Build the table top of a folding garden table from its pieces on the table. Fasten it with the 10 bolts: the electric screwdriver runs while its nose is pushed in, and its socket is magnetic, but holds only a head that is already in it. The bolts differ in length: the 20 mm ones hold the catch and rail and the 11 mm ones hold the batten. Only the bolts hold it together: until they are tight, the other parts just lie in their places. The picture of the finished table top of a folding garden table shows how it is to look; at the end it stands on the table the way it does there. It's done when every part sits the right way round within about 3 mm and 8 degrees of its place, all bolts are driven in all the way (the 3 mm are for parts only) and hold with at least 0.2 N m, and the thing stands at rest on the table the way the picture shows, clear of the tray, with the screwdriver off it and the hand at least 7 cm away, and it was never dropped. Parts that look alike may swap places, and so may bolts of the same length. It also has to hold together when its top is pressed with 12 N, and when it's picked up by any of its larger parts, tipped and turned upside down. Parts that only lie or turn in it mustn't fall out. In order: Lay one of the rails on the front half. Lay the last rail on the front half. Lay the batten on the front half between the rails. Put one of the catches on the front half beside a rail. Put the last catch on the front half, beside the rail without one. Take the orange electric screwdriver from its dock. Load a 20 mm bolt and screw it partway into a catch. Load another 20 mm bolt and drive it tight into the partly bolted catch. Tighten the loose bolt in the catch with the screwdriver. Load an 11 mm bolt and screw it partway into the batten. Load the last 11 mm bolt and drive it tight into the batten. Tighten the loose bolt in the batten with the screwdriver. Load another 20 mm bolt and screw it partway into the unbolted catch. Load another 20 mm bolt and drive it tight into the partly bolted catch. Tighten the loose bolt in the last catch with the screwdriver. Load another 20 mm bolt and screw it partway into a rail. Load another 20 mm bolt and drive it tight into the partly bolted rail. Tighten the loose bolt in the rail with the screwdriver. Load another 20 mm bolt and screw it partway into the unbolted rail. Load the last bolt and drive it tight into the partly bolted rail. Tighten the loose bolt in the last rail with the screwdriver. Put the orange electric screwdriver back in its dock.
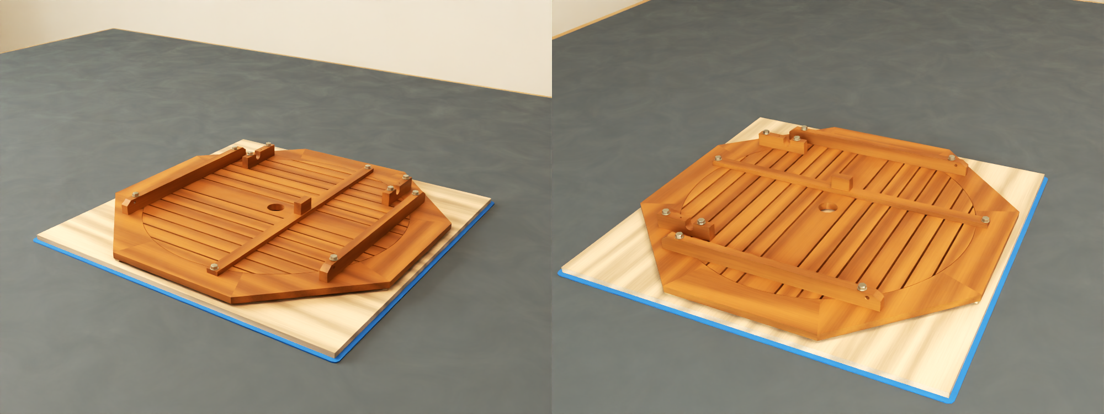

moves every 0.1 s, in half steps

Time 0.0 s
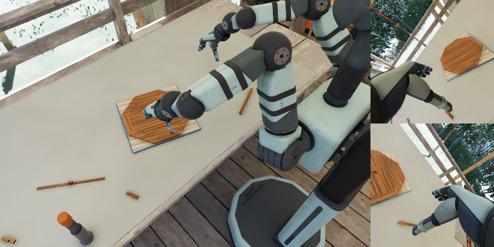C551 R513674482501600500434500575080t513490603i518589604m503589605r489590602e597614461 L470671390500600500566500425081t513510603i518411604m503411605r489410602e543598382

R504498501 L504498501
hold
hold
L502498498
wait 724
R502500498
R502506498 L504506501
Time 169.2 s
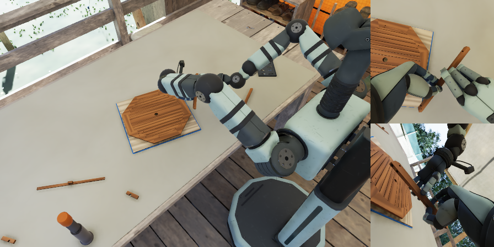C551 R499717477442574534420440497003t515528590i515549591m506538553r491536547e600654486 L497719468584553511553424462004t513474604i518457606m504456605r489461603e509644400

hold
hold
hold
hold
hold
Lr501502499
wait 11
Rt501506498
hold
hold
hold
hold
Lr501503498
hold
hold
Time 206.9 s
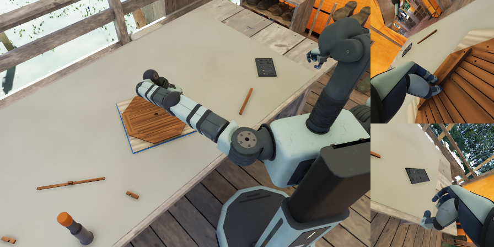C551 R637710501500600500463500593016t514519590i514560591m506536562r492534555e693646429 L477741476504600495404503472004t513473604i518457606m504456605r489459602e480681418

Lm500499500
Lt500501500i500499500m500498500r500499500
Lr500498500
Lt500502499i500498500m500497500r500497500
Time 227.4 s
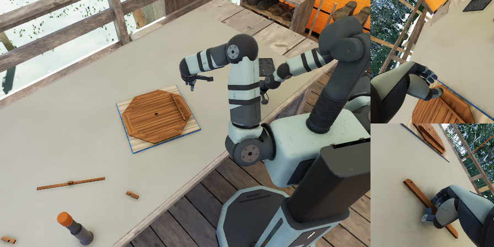C551 R560749478500600500410500543006t514526590i515552591m506536563r492534556e639657462 L496710472501600500502500400022t512478604i518444605m504444605r489443602e532619412

Rt500502500i500496501
Rt500502500i500496501
Rt500499500i500499500
R502498498t501502498i501497498m500500498r500500498
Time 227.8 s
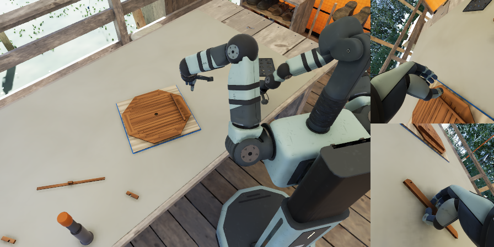C551 R560749478500600500410500543004t514526591i515549592m506536562r492534556e639657462 L496710472501600500502500400022t512478604i518444605m504444605r489443602e532619412

R504494499t501505497i501496497m500500497
R502484498i501495497r500500497
R502474498t501506498i501494498m500500497
R502476498t500506498m500500497r500500498
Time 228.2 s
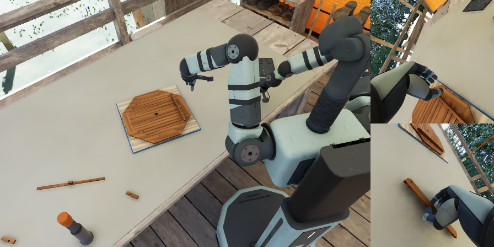C551 R561745478500600500410500543003t515527590i516548591m506537559r492534553e639655461 L496710472501600500502500400022t512478604i518444605m504444605r489443602e532619412

R502482500r500500498e506496499
R500490500m500500497r500500498
Ri501494497r500500498
Rm500500497r500500498
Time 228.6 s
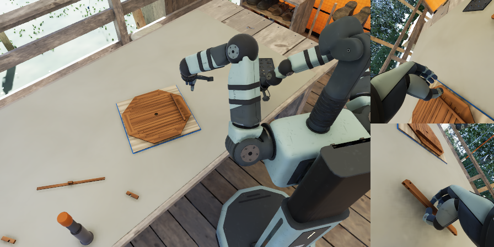C551 R561744478500600500410500543003t514527590i516548592m506537555r492534550e640654460 L496710472501600500502500400022t512478604i518444605m504444605r489443602e532619412

Rr500501498
Rm500501498r500501498
Rr500501498
hold
Rt501507498r500501499
hold
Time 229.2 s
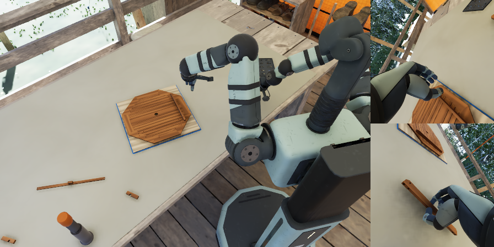C551 R561744478500600500410500543003t514527590i516548592m506538553r492535547e640654460 L496710472501600500502500400022t512478604i518444605m504444605r489443602e532619412

hold
hold
Rt501506497
hold
hold
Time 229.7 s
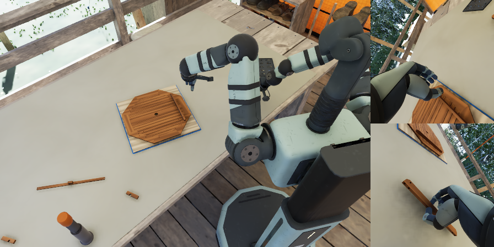C551 R561744478500600500410500543003t515527590i516548592m506538553r492536547e640654460 L496710472501600500502500400022t512478604i518444605m504444605r489443602e532619412

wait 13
Ri501493496
hold
hold
hold
hold
hold
Rt502506498
hold
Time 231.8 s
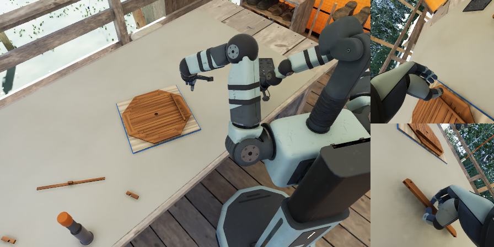C551 R561744478500600500410500543003t515527591i516548592m506538553r492536547e640654460 L496710472501600500502500400022t512478604i518444605m504444605r489443602e532619412

hold
hold
hold
hold
Rt500507497
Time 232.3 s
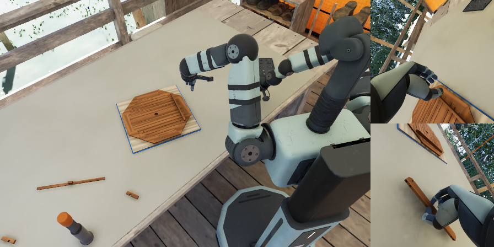C551 R561744478500600500410500543003t516527591i516548592m506538553r492536547e640654460 L496710472501600500502500400022t512478604i518444605m504444605r489443602e532619412

hold
hold
hold
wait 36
Rt500506498
